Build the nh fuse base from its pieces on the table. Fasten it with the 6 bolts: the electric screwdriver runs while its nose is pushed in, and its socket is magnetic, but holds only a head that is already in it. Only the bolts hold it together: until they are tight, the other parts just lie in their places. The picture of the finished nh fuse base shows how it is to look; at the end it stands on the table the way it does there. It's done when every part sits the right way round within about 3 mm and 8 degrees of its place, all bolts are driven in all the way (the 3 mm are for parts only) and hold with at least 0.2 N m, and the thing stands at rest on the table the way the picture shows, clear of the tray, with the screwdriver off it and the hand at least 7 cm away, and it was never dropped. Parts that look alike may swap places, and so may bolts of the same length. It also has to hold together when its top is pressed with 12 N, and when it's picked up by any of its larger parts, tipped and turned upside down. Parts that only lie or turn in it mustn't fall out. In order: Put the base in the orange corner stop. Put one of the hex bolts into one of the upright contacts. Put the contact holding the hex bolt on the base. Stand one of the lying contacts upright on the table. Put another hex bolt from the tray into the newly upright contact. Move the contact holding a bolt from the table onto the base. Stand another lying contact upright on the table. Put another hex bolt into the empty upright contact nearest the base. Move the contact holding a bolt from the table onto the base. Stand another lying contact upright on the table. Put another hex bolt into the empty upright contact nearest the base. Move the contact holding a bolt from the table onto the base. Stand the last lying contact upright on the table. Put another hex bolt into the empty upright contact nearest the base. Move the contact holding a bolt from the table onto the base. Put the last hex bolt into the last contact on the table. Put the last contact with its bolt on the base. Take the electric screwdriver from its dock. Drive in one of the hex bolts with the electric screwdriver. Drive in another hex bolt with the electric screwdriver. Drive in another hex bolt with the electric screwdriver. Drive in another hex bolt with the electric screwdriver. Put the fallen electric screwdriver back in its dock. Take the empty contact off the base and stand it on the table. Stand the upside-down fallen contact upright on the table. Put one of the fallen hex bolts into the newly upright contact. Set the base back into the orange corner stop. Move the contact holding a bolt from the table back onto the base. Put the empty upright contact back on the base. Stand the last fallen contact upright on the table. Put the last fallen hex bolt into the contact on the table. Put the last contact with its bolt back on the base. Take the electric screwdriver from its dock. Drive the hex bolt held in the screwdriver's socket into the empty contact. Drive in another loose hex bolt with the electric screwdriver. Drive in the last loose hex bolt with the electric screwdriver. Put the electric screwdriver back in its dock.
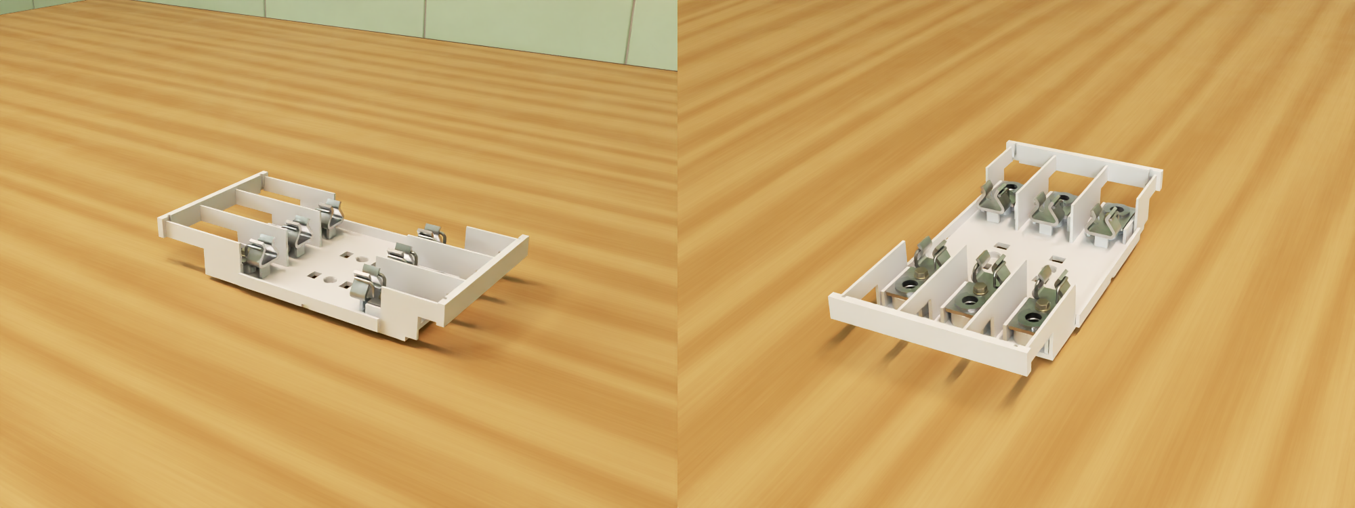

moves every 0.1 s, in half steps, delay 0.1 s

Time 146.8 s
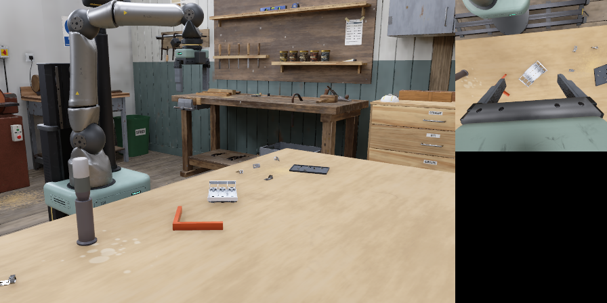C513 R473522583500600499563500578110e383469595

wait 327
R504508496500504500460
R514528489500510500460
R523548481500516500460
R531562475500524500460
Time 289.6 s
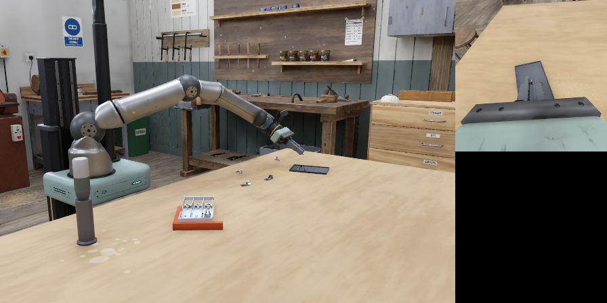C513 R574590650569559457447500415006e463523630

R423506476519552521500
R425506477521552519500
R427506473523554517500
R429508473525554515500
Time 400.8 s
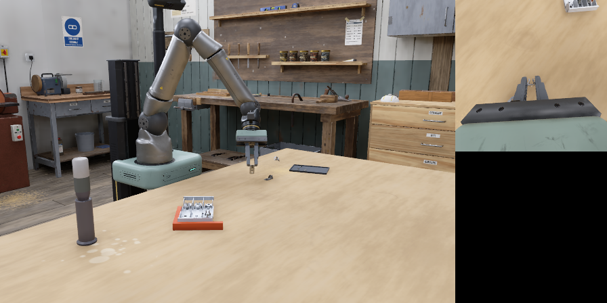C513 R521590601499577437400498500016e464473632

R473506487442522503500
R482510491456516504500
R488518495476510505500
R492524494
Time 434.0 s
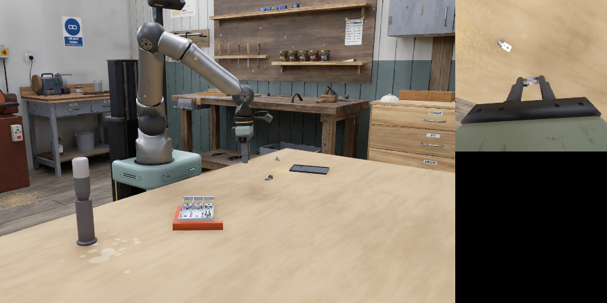C513 R516584601504600499481500402034e438479599

R500462498
hold
hold
hold
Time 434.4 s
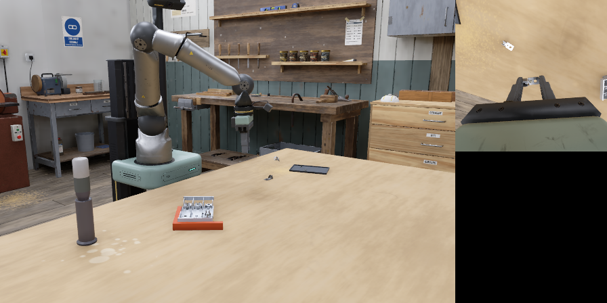C513 R516578600504600499482500402034e432479598

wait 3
R500500498
R500500496500504500500
R500500494500510500500
R500502494500516500500e500500498
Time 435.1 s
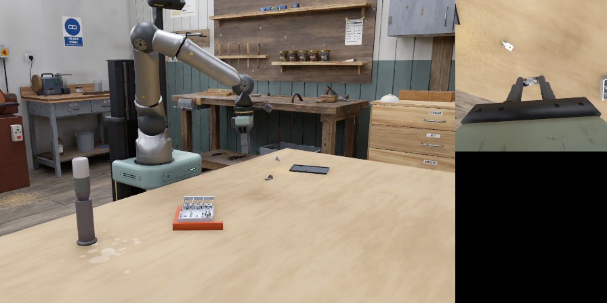C513 R516578600504600499480500402034e433479598

R500504490500520500500
R497504488500524500500
R497504486500530500500
R497506484500534500500e502498504
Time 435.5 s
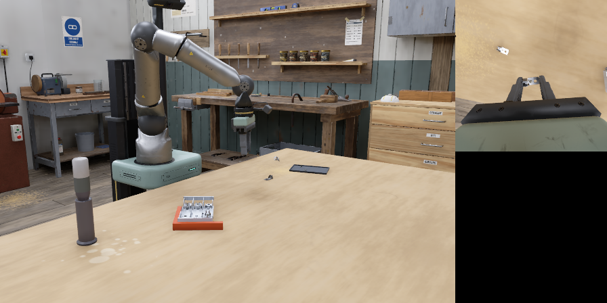C513 R516578598504600499466500406034e433479598

R497508480500538500500
R495508476500544500500e504498506
R495506476498548500500
R495508474500552500500e508496506
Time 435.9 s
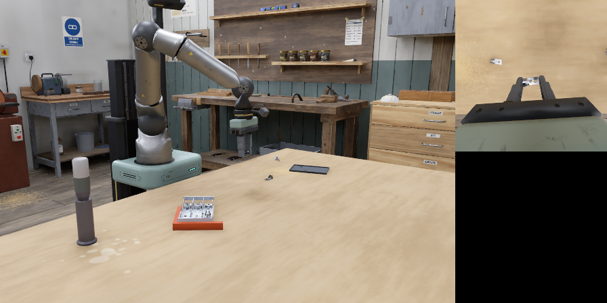C513 R515580594503600498439500421034e434478599

R495508472500556500500
R493510468500560500500e508500504
R493508468500564500500
R490510466500568500500e510500502
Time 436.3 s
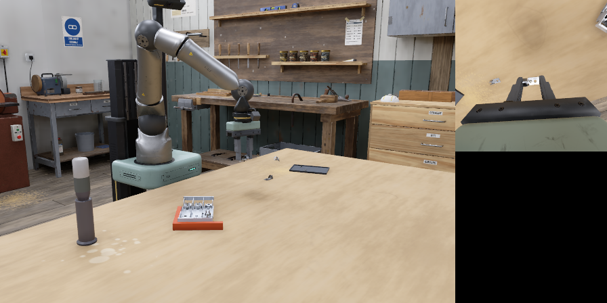C513 R514582587502600496411500454034e436478601

R490510464498572500500
R488510462500574500500
R486510461500578500500e508504498
R484508459500580500500
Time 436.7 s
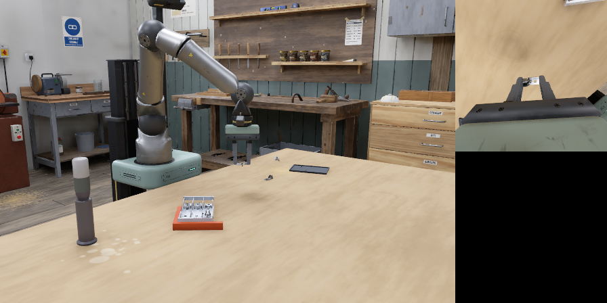C513 R512584580500600496400500508034e438477602

R484510457500584500500
R484508457500588500500e512506493
R482508455500590502500
R480508453500592502500
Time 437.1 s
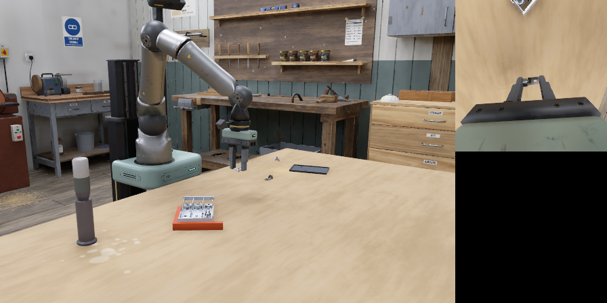C513 R509586570497600497426500567034e440478601

R480508453498592500500e506508492
R476506451498594500500
R474504449500596500500
R476504449500598500500
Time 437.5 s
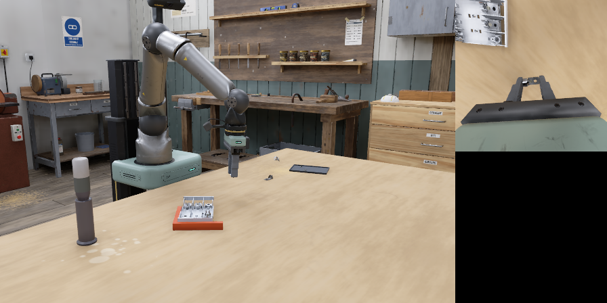C513 R504588559495600500489500599034e442480599

R474502449500598500500e501508488
R472500449500596500500
R470500449500596500500
R472498451500594500500
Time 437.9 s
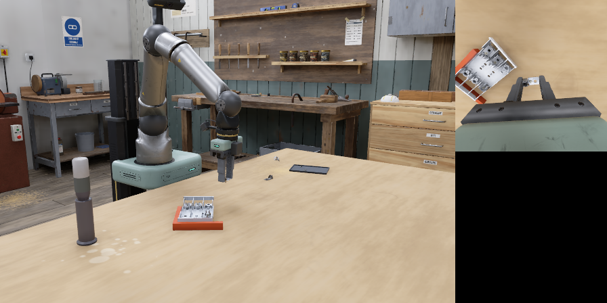C513 R498588547496600503560500580034e443482596

R472494451498592500500e498506490
R472492451498590500500
R470494453500588500500
R472492457500584500500
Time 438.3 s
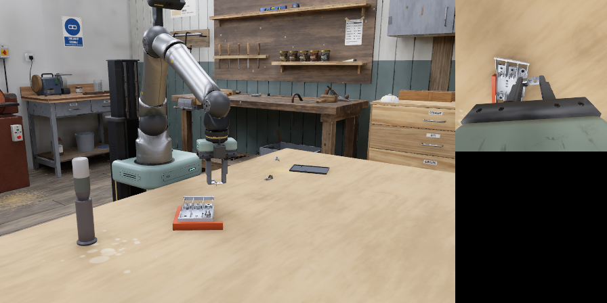C513 R492587536499600504598500520034e443483595

R472490457500580500500
R472488459500576500500
R472488461498574500500
R474488465498568500500e496502494
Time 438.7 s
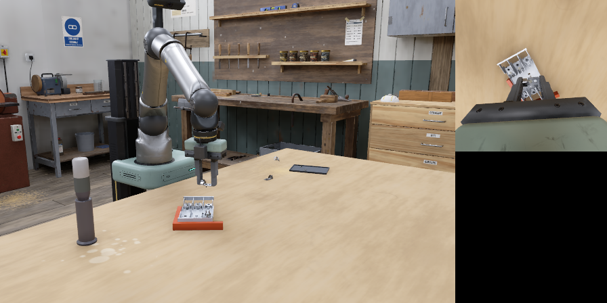C513 R485585527502600504591500458034e444484593

R474488467500564500500
R474488467500560500500
R481486473500554500500
R481488475500548500500
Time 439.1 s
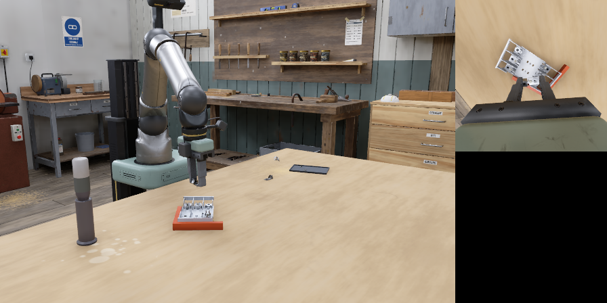C513 R479582519503600503559500419034e444485592

R481490477498544500500
R483490481498540500500
R487488483500534500500
R487490485500530500500
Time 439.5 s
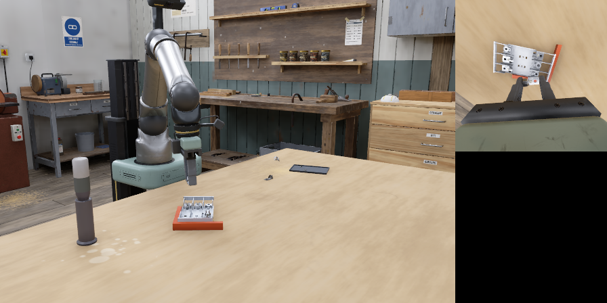C513 R475580514504600501527500404034e445485592

R489494488500524500500
R492494490500520500500
R494496492500514500500
R496496494500508500500
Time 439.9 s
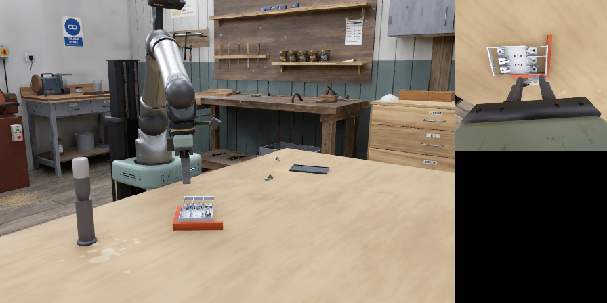C513 R473578511504600500507500400034e446486592

R498498498500504500500
hold
hold
hold
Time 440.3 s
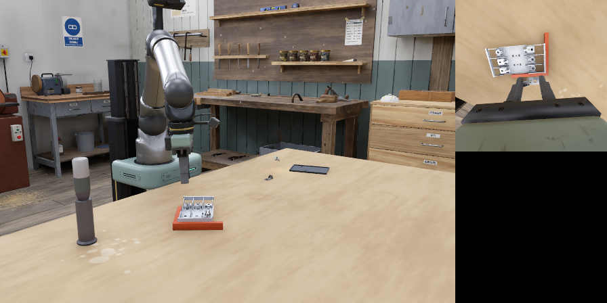C513 R472578511504600500503500400034e446486591

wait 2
R500502500
R500518500
R502536500
R502554500
R500564500
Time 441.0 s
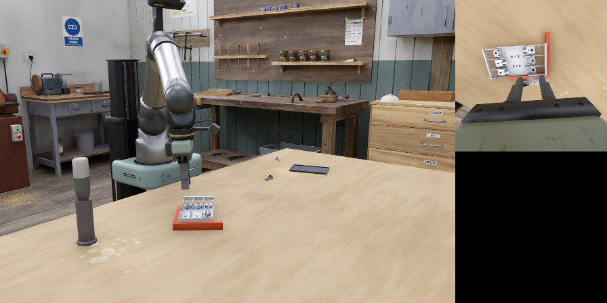C513 R472583510504600500503500400034e446487590

R500560500
R500548500
R500536500
R500526498
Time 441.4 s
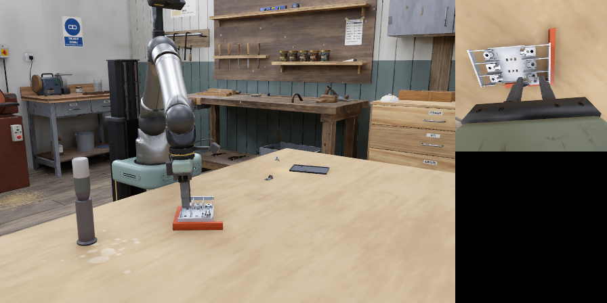C513 R472596510504600500503500400034e448492586

R500516498
R500508500e494504496
hold
R498500500
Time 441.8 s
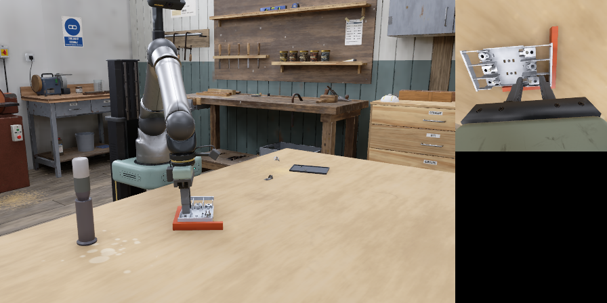C513 R472599510504600500503500400034e447493585

hold
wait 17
R500502500
R498504502498500500500
R494504506496502500500
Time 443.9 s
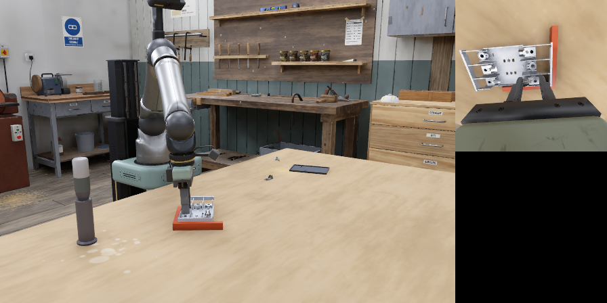C513 R472599510504600500503500400034e447493585

R494500504496502500500e506492510
R498500502498500500500
hold
hold
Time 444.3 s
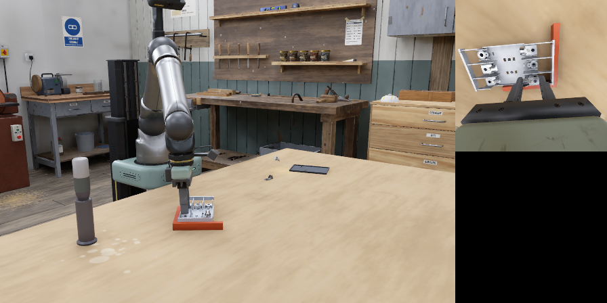C513 R471599511504600498503498400034e448492586

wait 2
R500504500
R500512500
R500518500
R500512500
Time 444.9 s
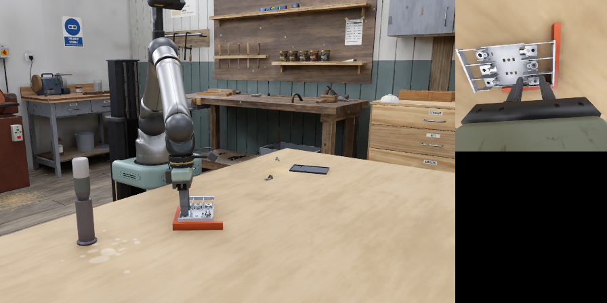C513 R471602511504600498503498400034e448493585

hold
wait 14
R500500502
hold
hold
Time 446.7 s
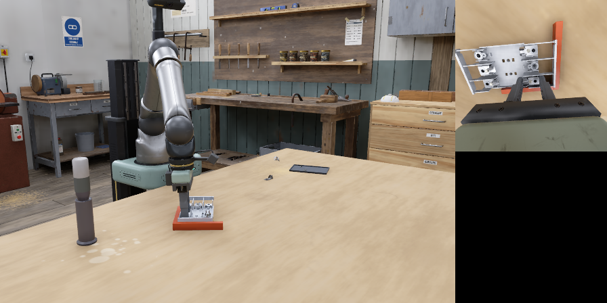C513 R471602511504600498503498400034e448493585

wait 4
B500499500
B499498501
hold
hold
hold
